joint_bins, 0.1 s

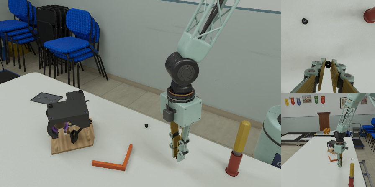R joints 42 29 126 6 28 -25, 470 -374 839, -1 7 -100, 39 92 7, 15. Torso joints 6. Base. Camera 1094 -139 1461, -73 -48 -49, -55 83 2

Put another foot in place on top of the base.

132 132 115 143 153 124 13 128 128 128 128
